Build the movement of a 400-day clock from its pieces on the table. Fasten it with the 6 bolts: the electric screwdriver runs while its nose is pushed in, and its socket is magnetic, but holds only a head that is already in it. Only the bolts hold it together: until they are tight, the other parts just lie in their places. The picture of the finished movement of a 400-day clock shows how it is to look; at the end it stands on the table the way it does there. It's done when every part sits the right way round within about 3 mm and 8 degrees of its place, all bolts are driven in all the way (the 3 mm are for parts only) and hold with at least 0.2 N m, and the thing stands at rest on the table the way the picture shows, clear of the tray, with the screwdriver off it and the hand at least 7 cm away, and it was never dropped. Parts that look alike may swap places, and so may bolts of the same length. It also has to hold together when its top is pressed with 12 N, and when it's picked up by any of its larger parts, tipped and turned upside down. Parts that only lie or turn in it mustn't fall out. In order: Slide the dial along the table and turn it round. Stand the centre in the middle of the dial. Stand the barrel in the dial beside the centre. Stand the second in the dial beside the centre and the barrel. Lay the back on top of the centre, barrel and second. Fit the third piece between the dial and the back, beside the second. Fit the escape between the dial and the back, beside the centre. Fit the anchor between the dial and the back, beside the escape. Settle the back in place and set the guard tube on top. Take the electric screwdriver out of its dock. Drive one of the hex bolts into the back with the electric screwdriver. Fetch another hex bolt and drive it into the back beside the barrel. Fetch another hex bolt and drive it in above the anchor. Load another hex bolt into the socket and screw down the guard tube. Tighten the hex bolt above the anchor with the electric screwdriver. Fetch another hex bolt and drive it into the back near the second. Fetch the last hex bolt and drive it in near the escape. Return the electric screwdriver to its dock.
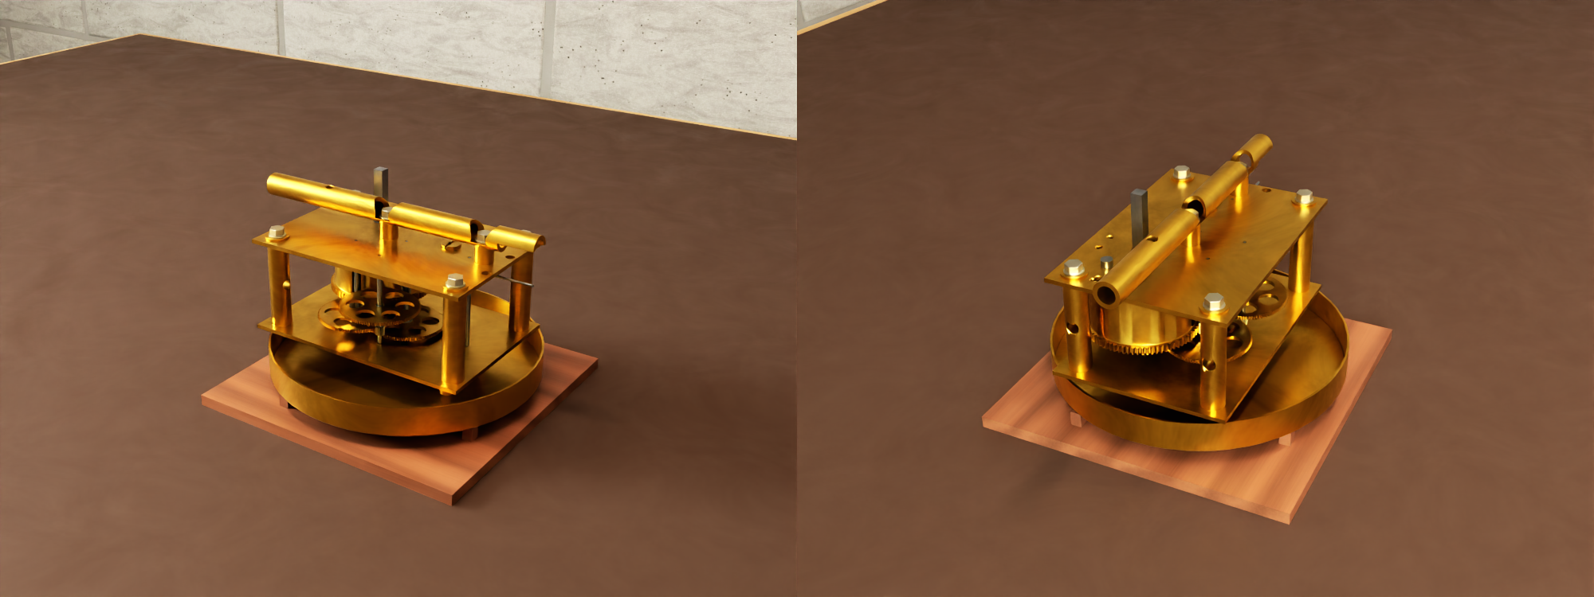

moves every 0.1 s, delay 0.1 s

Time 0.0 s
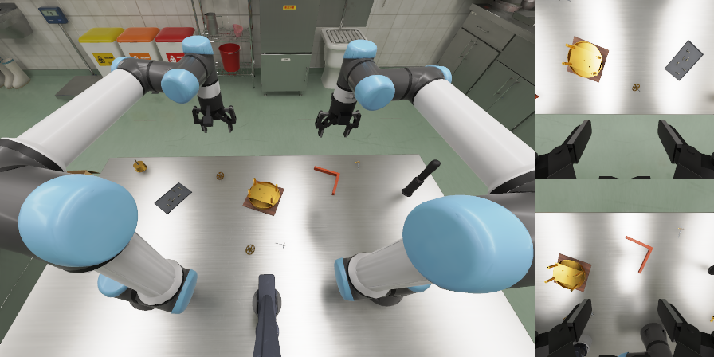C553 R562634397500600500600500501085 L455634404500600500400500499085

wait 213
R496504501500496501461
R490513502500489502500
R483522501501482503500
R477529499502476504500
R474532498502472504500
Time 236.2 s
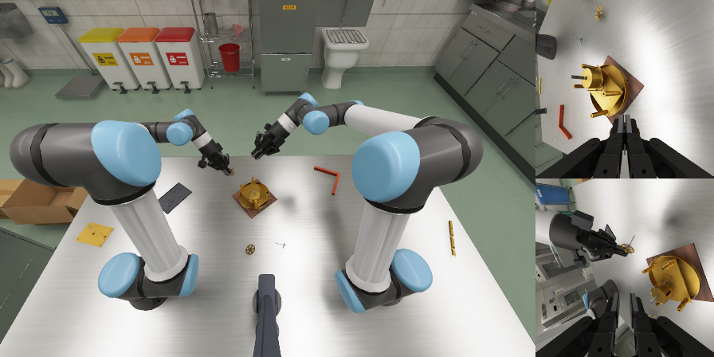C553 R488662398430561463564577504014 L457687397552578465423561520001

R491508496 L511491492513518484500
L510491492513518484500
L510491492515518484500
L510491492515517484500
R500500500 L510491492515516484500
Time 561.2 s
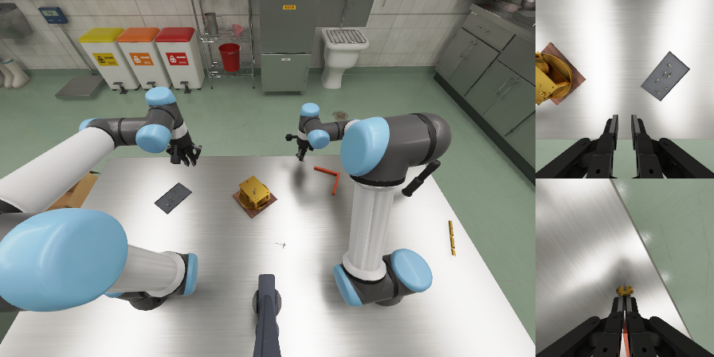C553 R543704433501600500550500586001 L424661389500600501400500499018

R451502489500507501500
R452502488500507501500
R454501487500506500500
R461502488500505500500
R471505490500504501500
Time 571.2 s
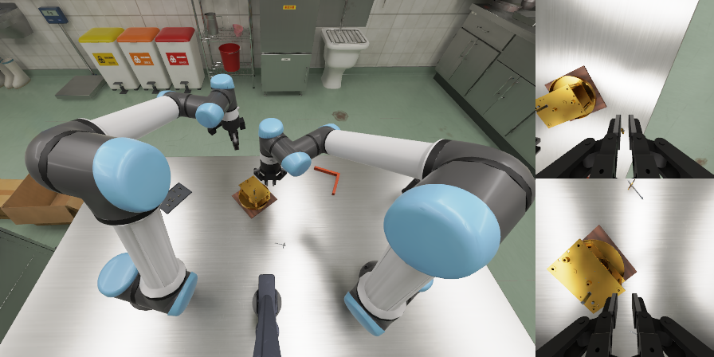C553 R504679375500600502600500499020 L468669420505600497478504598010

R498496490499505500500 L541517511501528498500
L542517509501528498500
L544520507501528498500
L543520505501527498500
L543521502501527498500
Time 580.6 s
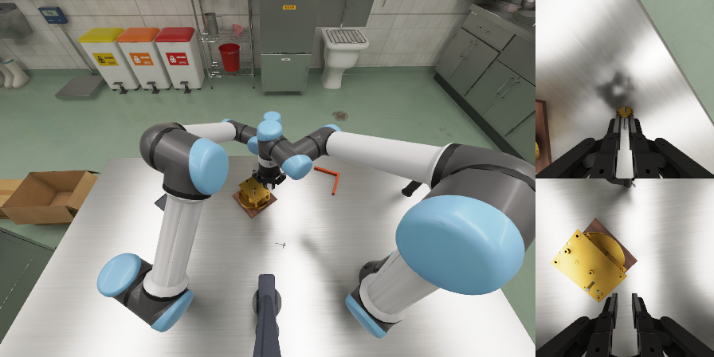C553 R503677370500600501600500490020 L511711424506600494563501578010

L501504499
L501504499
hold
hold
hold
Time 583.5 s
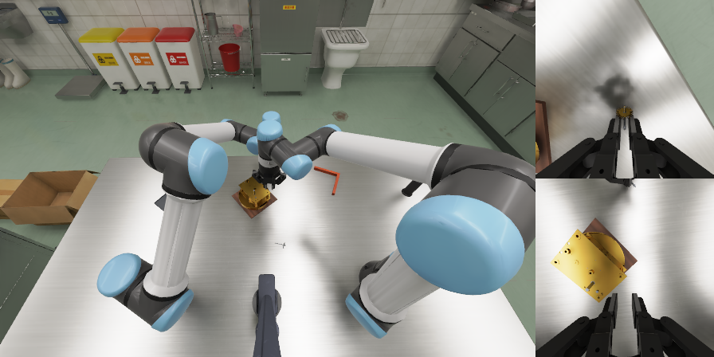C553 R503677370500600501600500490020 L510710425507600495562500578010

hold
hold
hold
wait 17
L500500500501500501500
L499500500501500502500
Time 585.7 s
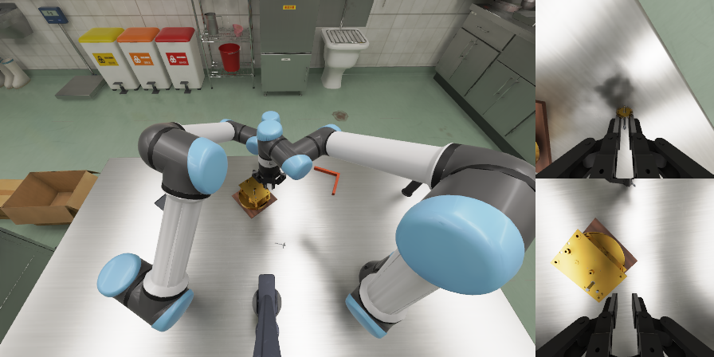C553 R503677370500600501600500490020 L510710425507600495562500578010

hold
hold
L500500500501500500500
hold
hold
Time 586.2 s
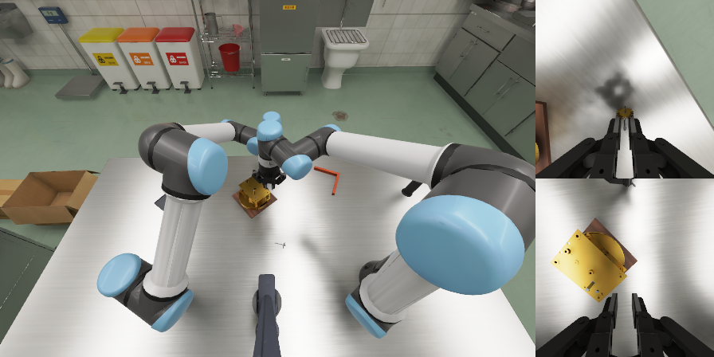C553 R503677370500600501600500490020 L510710425506600496562499578010

hold
hold
hold
hold
hold
hold
hold
hold
hold
hold
hold
hold
hold
hold
hold
hold
hold
hold
hold
hold
hold
L501500500
L501500499
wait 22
L500500500500500500490
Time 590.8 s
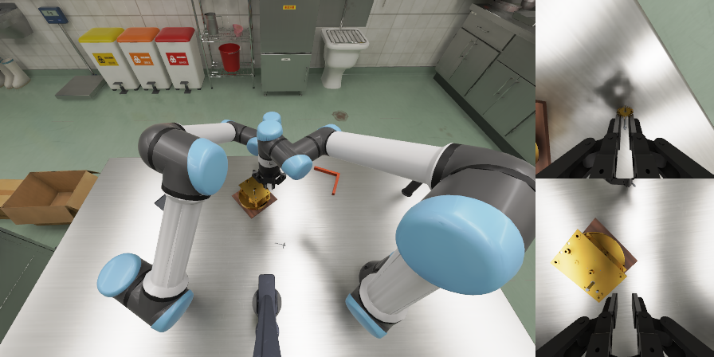C553 R503677370500600501600500490020 L510710424506600496562499578010

hold
hold
hold
hold
hold
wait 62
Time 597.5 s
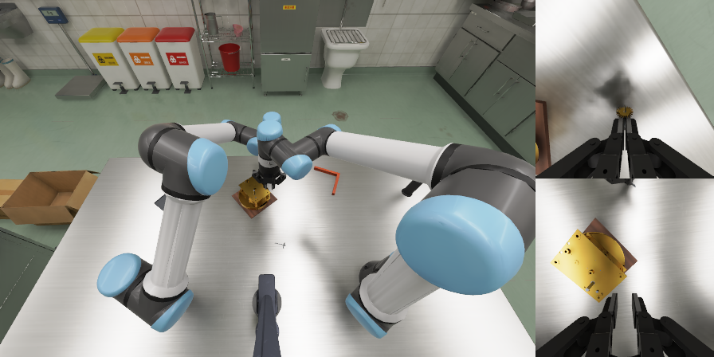C553 R503677370500600501600500490020 L510710424506600496562499578001

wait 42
L500500500500500500514
L500500500500500500504
hold
hold
hold
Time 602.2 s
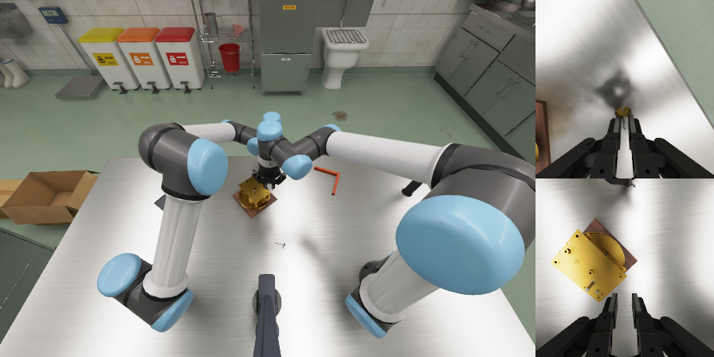C553 R503677370500600501600500490020 L510710424506600496562499578010

hold
hold
hold
hold
hold
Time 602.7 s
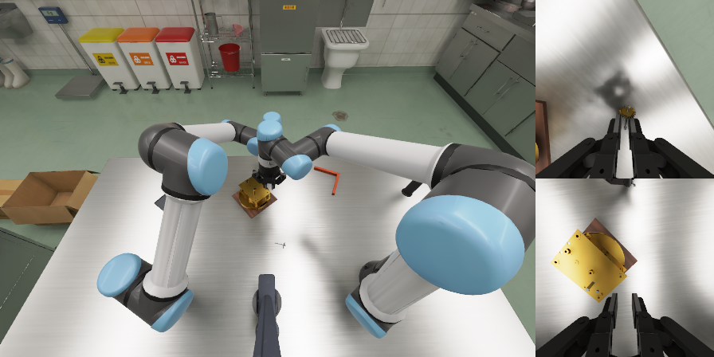C553 R503677370500600501600500490020 L510710424506600496562499578010

hold
hold
hold
hold
hold
hold
hold
hold
hold
hold
hold
hold
hold
hold
hold
hold
hold
hold
L500499500
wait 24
L500500500500500500490
hold
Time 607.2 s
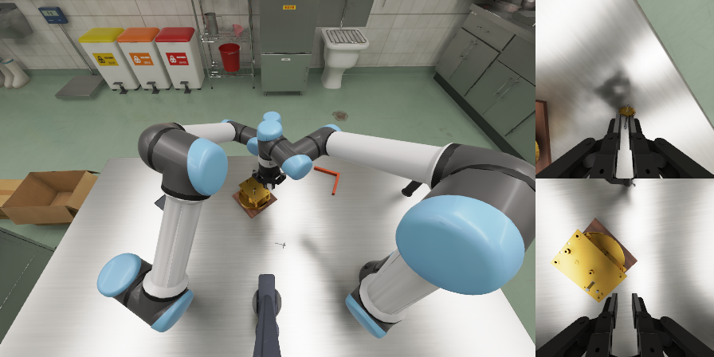C553 R503677370500600501600500490020 L510710424506600496562499578010

hold
hold
hold
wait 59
L500492500
L500480501
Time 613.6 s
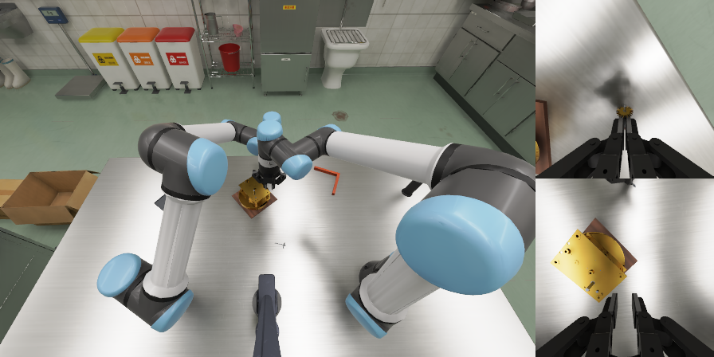C553 R503677370500600501600500490020 L510710424506600496562499578001

R493498503 L497466500497496500500
R483497508 L493458497493490501500
R472496512 L488453494489484502500
R465495515 L483453490486479503500
R471502513 L480461487484477504500
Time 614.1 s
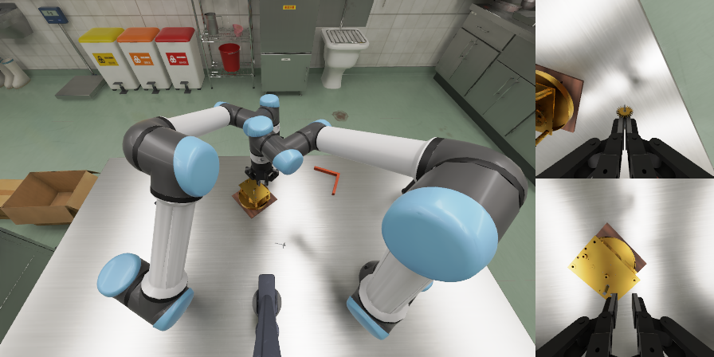C553 R494675374501600501600499490020 L507690423506599487547509588001

R484512508 L481472486484476505500
R494517503 L481485485483476506500
R498515501 L481492485483476507500
R500509501 L482499486484477507500
R500504500 L483503486484476508500
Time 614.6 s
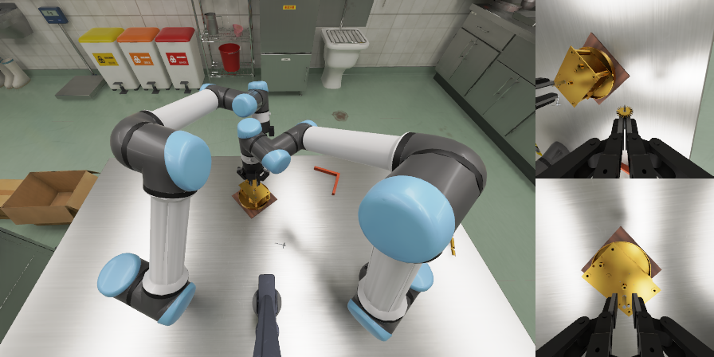C553 R488681378501600500600499490020 L496679415507592462504538593001

L485506486484476509500
L486506486483477509500
L486505487483478510500
L487504488484478510500
L488502488484478511500
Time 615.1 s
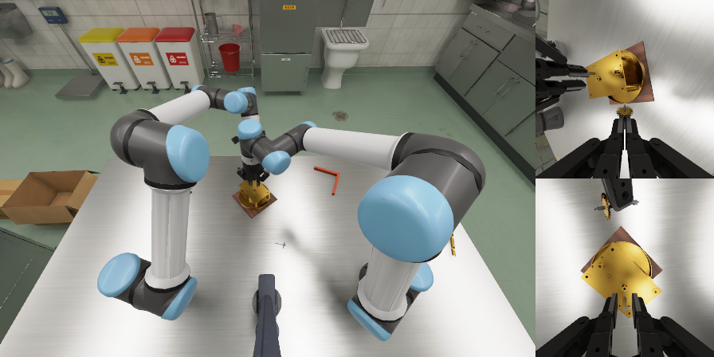C553 R488682378500600501600500490020 L489681408513580441459559570001

L488500488483479512500
L489499489482480512500
L490499490482480512500
L491498491483480513500
L491496492483481513500
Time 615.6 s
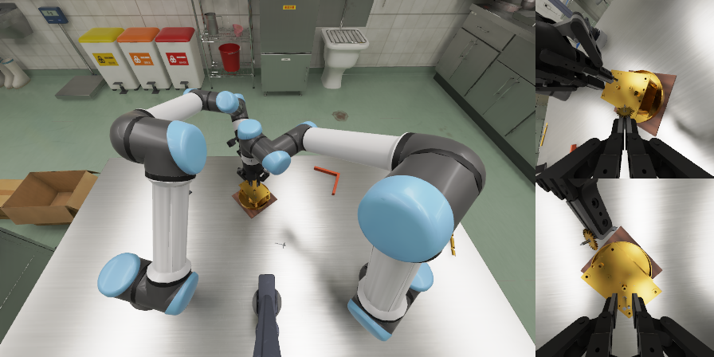C553 R488682378500600501600500490020 L483681402524563426425560527001

L492495492482482513500
L492495493481483513500
L493495494481484514500
L492494495481484514500
L493493496481484514500
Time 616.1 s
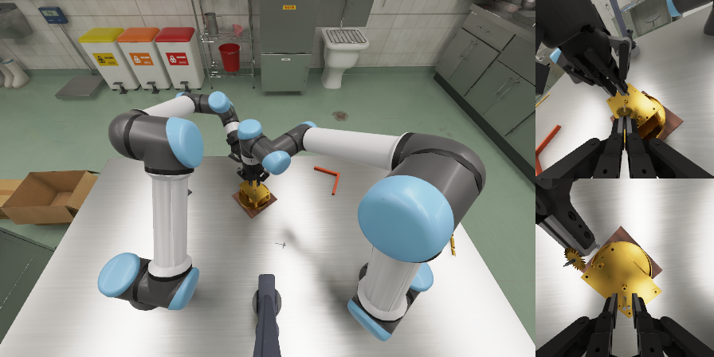C553 R488682378500600501600500490020 L478679398536544418410539482001

L493493497480485515500
L494497498479486515500
L494502500479486514500
L494510503479487514500
L494519505479487515500
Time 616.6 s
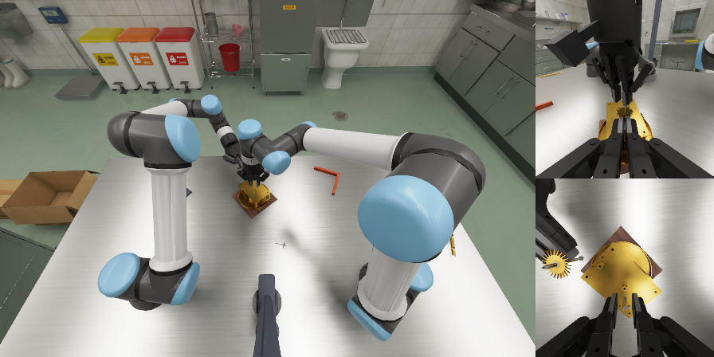C553 R488682378500600501600500490020 L475677397549524417414501449001

L495532505479488514500
L495541505479489513500
L496539503482492511500
L496532501486494509500
L497523500490495507500
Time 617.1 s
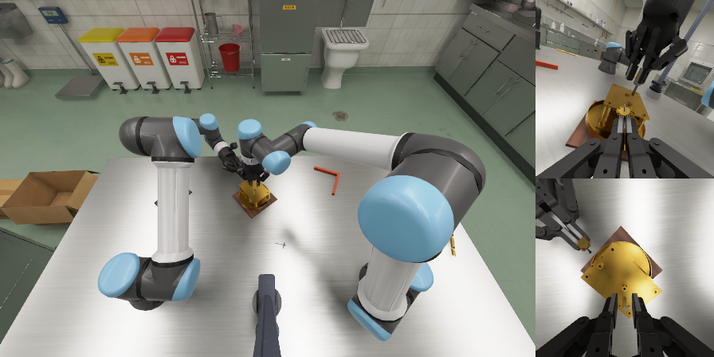C553 R488682377500600501600500490020 L472695399561507421429460442001

L497517500493496505500
L499509499496498503500
L500503499
hold
hold
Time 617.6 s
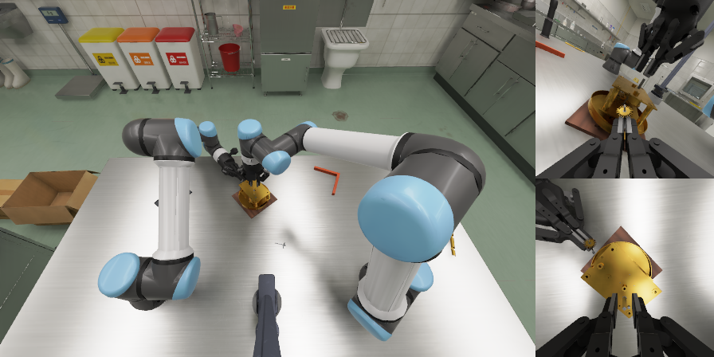C553 R488682378500600501600500490020 L471701399564503423435450443001

hold
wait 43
R500504500
R500511500498500500500
R500515500
R500514501
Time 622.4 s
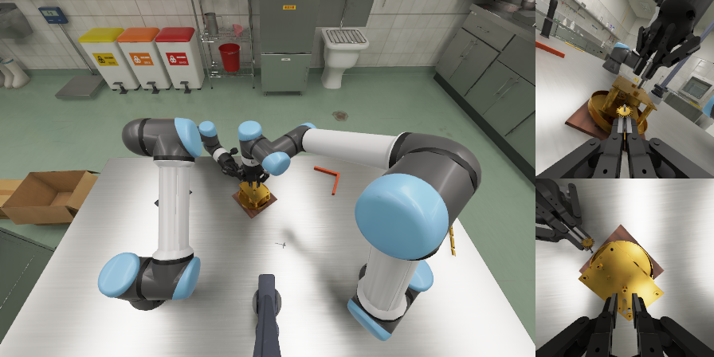C553 R488685378500600499600499490020 L471701399564504423435450443001

R500511501
R500508500
R500506500
R500506500
R500504500
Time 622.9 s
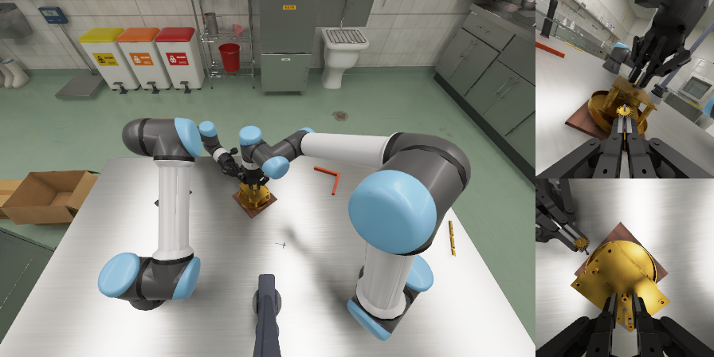C553 R487690378500600499600499490020 L471701399564504423435450443001

hold
hold
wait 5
R500500500500500500480
hold
hold
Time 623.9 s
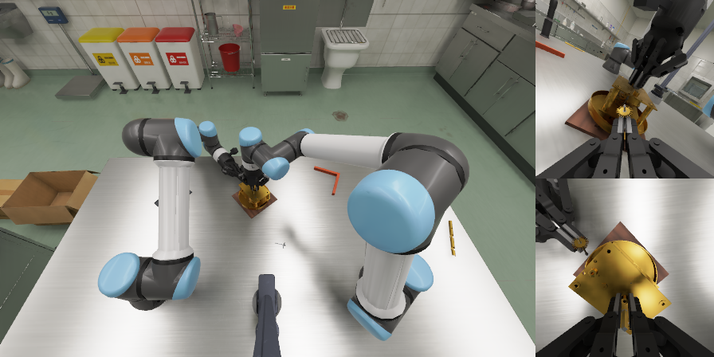C553 R487690378500600499600500490009 L471701399564504423435450443001

hold
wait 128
R500501500 L501499498
R500502500 L504498496499501500500
L506498493
L507500491
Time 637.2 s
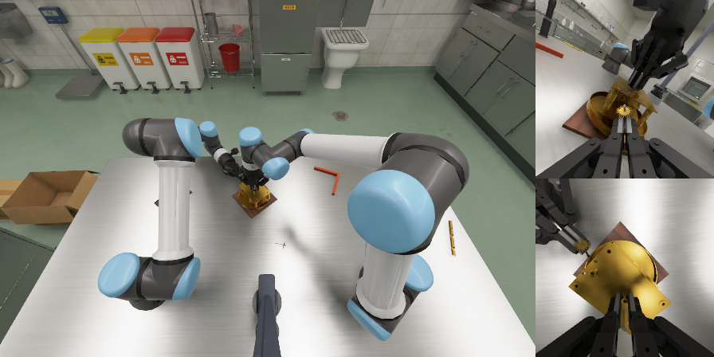C553 R487690378500600499600500491009 L472701397563503423434450444001

L508501492
L508502492
L507501491
L508500491
L508500492
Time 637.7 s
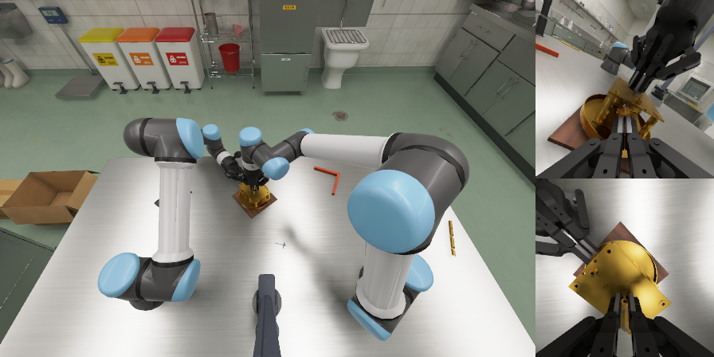C553 R487690378500600499600500490009 L476701393563503423434450444001

L507500492501500499500
L506500494502500498500
L505500496503500498500
L503501497503500498500
hold
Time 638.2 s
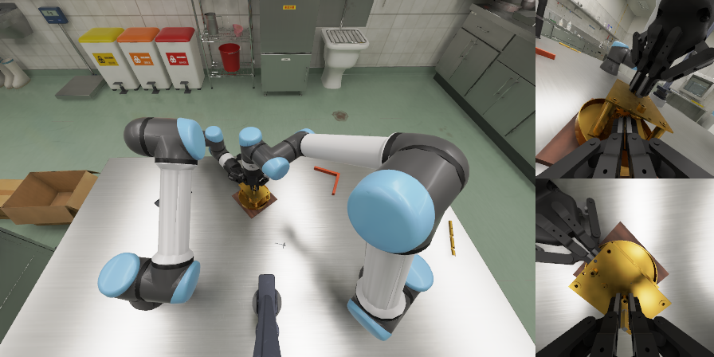C553 R487690378500600499600500490009 L480701389563504423433453443001

hold
L501500500
hold
L500500500
hold
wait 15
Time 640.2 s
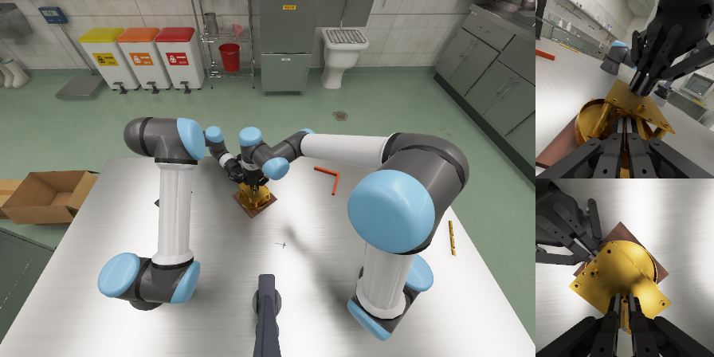C553 R487690378500600499600500491009 L480701389564504423432454442001

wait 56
L500501500500499499500
L500502500
hold
hold
hold
hold
hold
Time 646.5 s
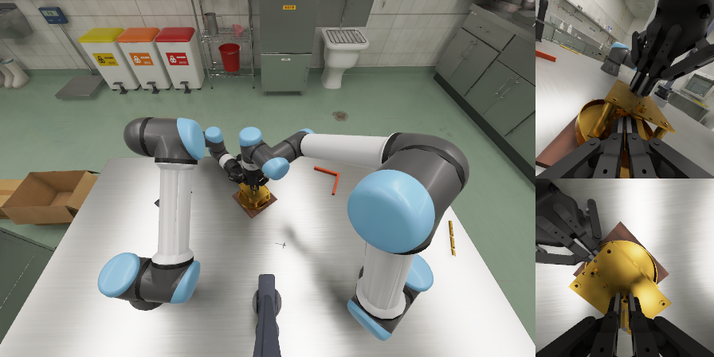C553 R487690378500600499600500491009 L480702389564503423433455442001

hold
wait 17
L500501499501501501500
hold
L500501498500500501500
L499501498
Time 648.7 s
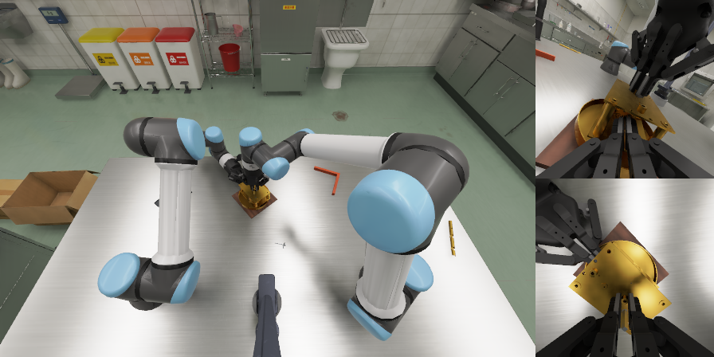C553 R487690378500600499600500491009 L480702389564504423432455442001

L499501498500501501500
hold
L500500499
hold
L500500499500500499500
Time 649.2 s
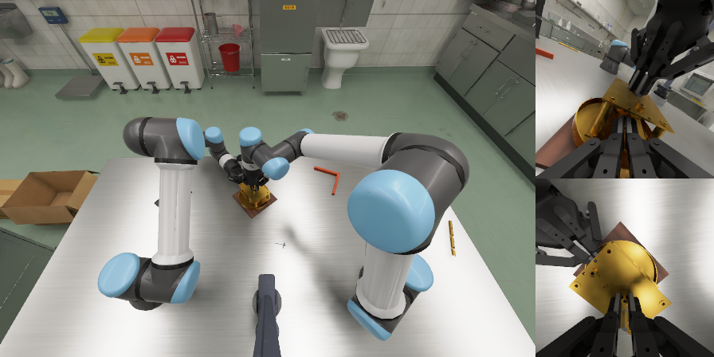C553 R487690378500600499600500491009 L480702388563504423433454442001

hold
hold
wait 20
L500500499503500498500
L499499499505500495500
L499499499506500494500
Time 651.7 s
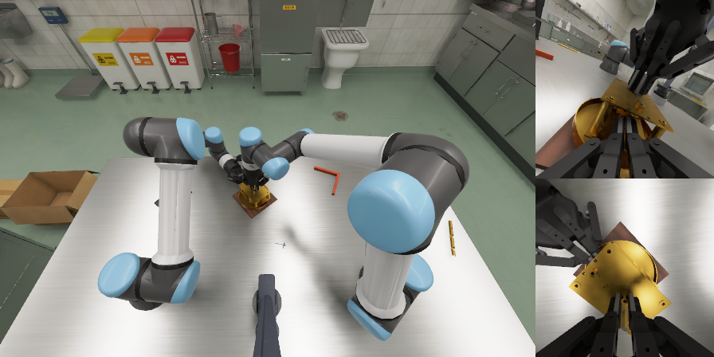C553 R487690378500600499600500491009 L480702388563504423432456442001

L499500499505500493500
L499500499505500493500
L499501499505500494500
L500500499504500497500
hold
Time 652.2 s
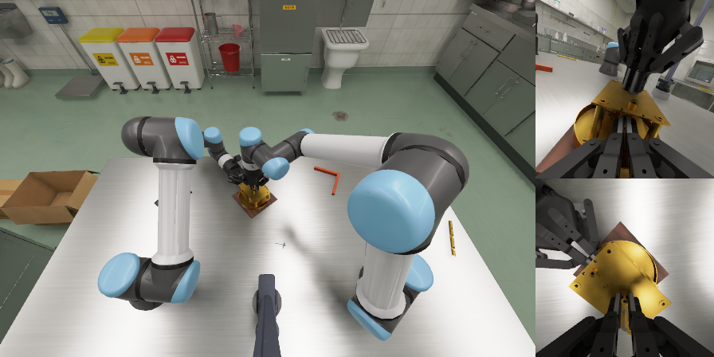C553 R487690378500600499600500491009 L479701388564504423427471438001

L500500500
hold
hold
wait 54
L500500500501500499500
L499500499503500497500
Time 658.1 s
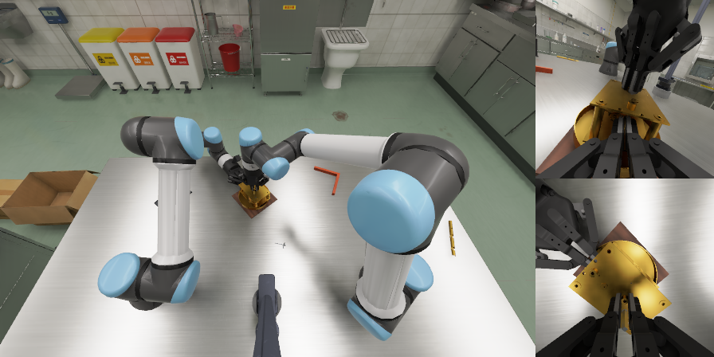C553 R487690378500600499600500491009 L479701388564505423427472438001

L499500499505500495500
L499501498506500494500
L499501498507500494500
L499500498507500494500
L499500498507501494500
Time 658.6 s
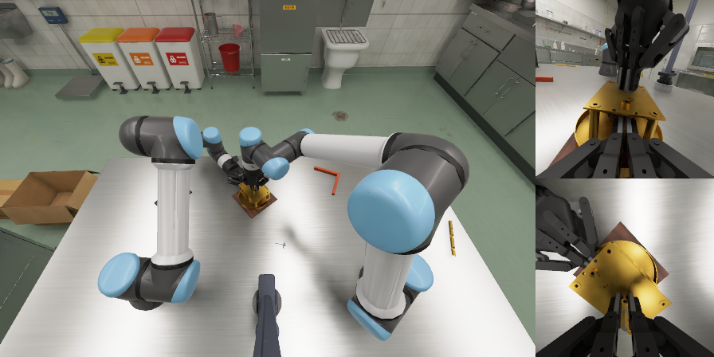C553 R487690378500600499600500491009 L478701387564506423425486436001

L500500498507501495500
L500500498507501496500
L500500498505501497500
L500500498502500499500
L500500499500500501500
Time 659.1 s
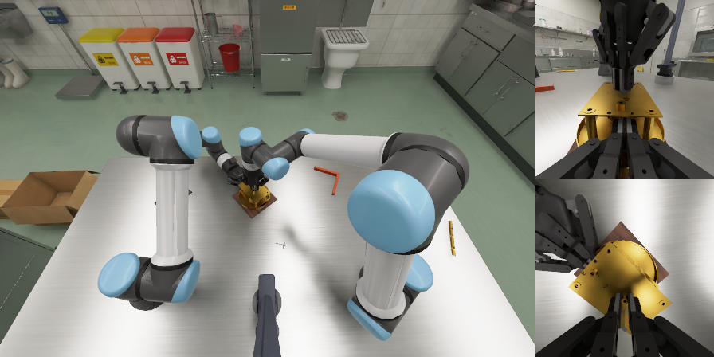C553 R487690378500600499600500491009 L478701387564509423423498436001

L501501499498500502500
hold
hold
L501501499500499501500
hold
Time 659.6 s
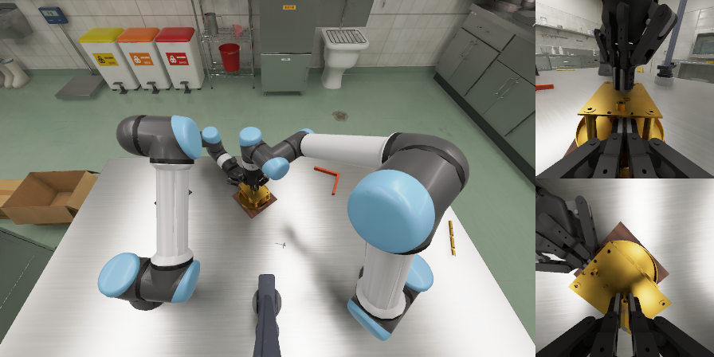C553 R487690378500600499600500490009 L478701387564509423423496436001

hold
hold
hold
hold
hold
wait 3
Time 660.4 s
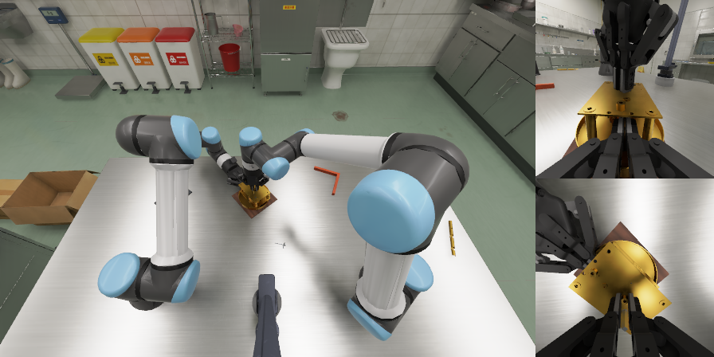C553 R487690378500600499600500490009 L478701387564509424424495435001

hold
hold
hold
hold
hold
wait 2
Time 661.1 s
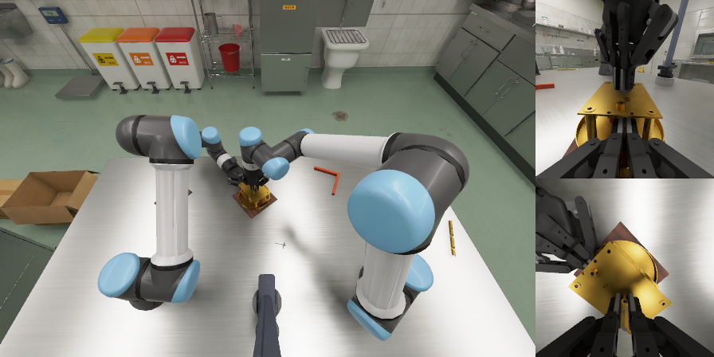C553 R487690378500600499600500490009 L478701387564509424424495435001

hold
hold
hold
hold
hold
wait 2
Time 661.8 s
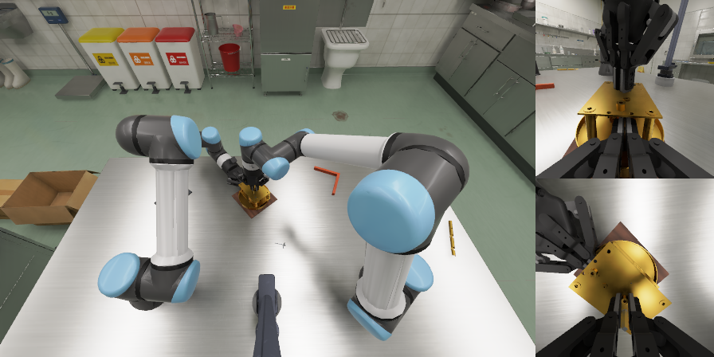C553 R487690378500600499600500490009 L478701387564509424424495435001

hold
hold
hold
hold
hold
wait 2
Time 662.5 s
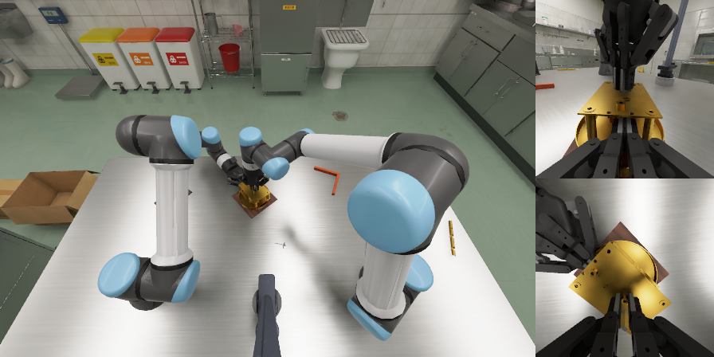C553 R487690378500600499600500490009 L478701387564509424424495435001

hold
hold
hold
hold
hold
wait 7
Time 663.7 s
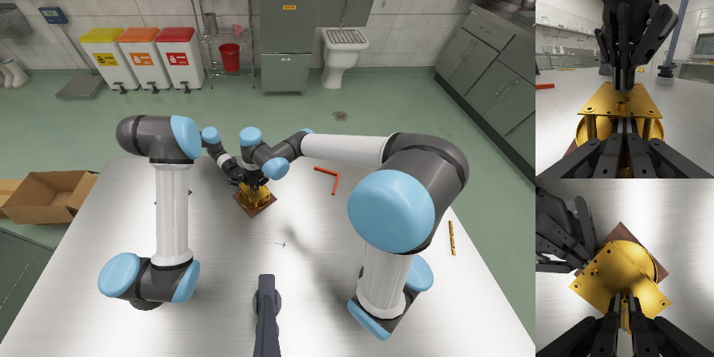C553 R487690378500600499600500490009 L478701387564509424424495435001

hold
hold
hold
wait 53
L501501500500501500514
L501501500500501500503
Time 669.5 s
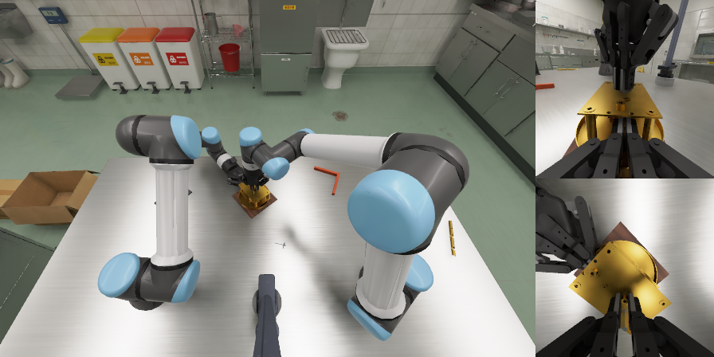C553 R487690378500600499600500490009 L478701387564509424424495436003

L500500499
hold
hold
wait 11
L499500501
L496500504
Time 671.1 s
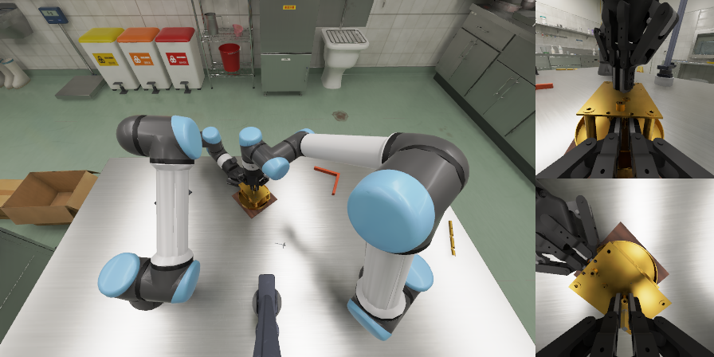C553 R487690378500600499600500490009 L478701387563509423423495436008

L493499507
L493497508500500499500
L495495507500500497503
L499493503500500496500
L501493500499500495500
